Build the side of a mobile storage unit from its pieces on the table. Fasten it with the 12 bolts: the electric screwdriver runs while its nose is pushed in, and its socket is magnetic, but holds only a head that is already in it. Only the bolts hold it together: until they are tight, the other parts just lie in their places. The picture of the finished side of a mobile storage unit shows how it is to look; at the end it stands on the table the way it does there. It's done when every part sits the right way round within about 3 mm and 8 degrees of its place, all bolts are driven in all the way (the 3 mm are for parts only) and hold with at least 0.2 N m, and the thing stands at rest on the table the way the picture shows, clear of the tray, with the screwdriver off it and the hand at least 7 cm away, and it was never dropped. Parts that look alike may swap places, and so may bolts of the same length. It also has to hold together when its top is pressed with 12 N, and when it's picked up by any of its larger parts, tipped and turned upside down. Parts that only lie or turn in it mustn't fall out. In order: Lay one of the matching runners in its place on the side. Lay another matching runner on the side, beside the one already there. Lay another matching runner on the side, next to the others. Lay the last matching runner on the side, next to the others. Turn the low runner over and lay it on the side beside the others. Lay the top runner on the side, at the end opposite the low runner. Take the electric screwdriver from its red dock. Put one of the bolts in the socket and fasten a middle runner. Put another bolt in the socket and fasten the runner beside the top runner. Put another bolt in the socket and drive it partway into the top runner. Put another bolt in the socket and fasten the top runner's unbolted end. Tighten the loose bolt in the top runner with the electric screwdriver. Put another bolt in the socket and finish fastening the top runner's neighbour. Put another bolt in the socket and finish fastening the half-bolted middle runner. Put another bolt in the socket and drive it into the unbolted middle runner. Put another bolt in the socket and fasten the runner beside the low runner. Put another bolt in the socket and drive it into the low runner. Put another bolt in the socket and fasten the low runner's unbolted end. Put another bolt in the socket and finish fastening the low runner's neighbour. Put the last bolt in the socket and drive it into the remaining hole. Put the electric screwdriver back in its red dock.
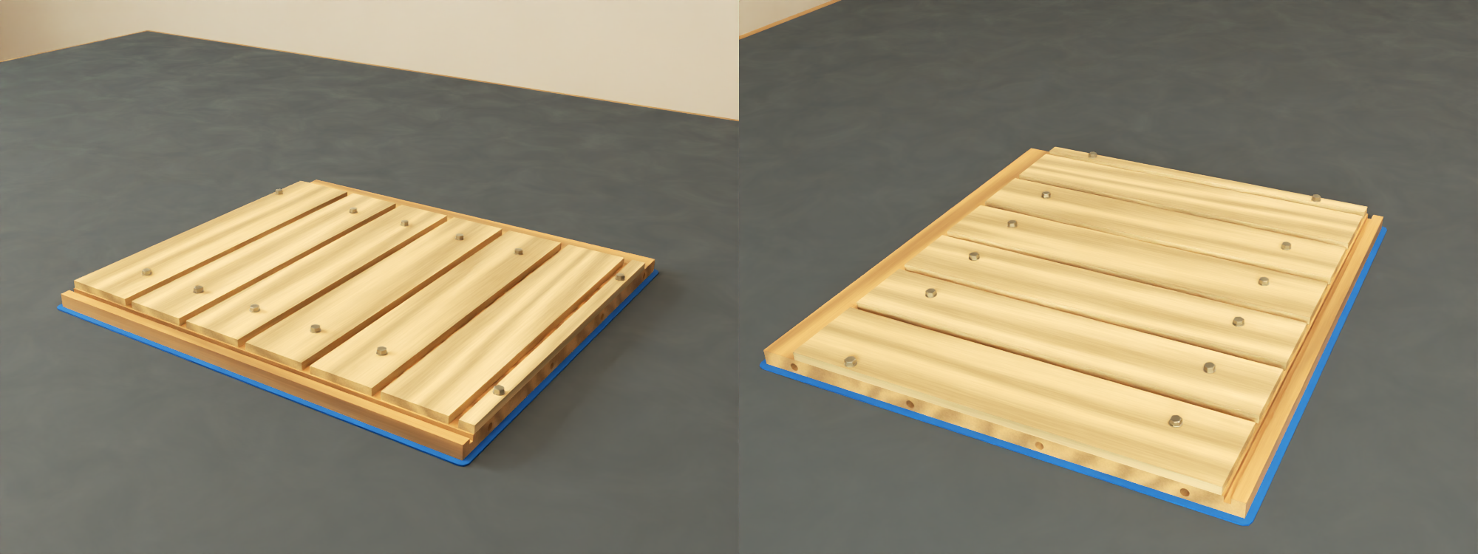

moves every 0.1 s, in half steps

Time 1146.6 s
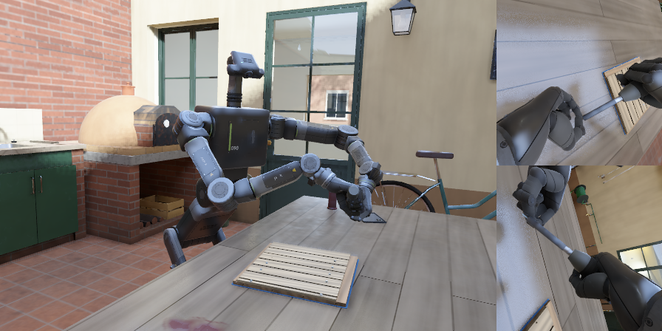C508 R589580535520586453598482509000t535563603i520537570m505535570r491531565l478530563e483569557 L592589574412538471452431554000t517458605i520450607m507455564r490458557l478459552e614525674

R497490495 Lt500507501i498490500m499500508r500502508
R496488491m500507487 Lt500509502i498490501r500501505l501502506
R493486486 Lm500500502
R492484479500502500500 L499500503t500505502m500500502r500500502l500500503
R486478471490502503500 L510506520498506496500t500501500r500500502
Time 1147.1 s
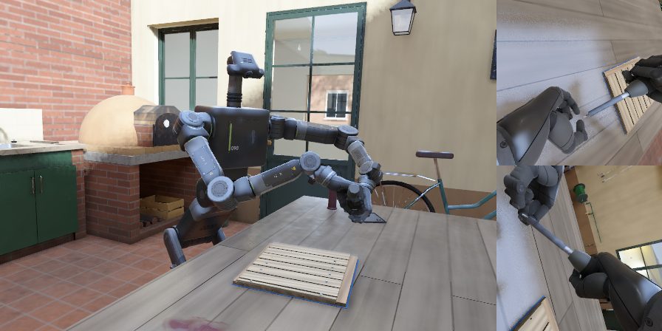C508 R589578532520585451598482508000t535563603i520537570m505535570r491531565l478530563e483568556 L592589574412538472453431555005t517467607i518439608m506456572r490460564l479461559e614525674

R481470465478504506500m501507487 L523510542494514492500m500500502r500500502
R474468466461506512500r499513489 L538508555483528484500r500500502
R470470470448506516500 L549502556475540476500
R467472469442508517500 L557496557473548473500m500501501e498510519
R469472468441508515500 L558494556473550471500
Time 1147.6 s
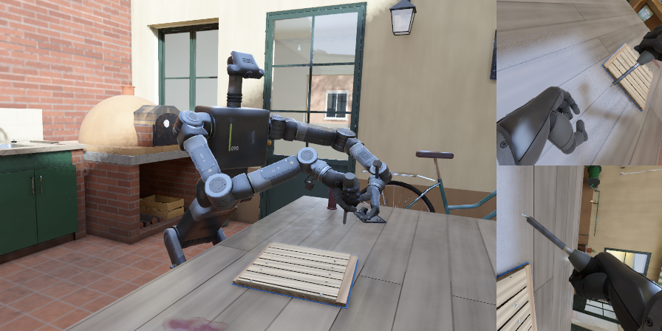C508 R581570521507559420600498507000t535563603i520537570m506535570r491531565l479530563e481565552 L605591589414551492463451579004t517467606i518439608m506456574r490460566l479461559e614528682

R471474467442508517500 L558496556471550472500
R472476469442508517500 L559500562471550472500
R473482471442508517500 L557502561471550472500
R474488470445508515500 L557502559471550472500e499504494
R483502479464506509500 L556502560473550471500
